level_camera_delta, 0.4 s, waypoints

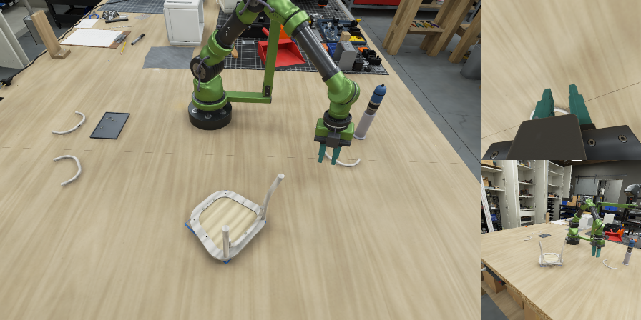R 279 561 533, 9 99 -7, -94 10 31, 26. Camera 656, 3 73 68, 100 -3 0

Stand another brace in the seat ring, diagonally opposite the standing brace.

R603509549497548515500
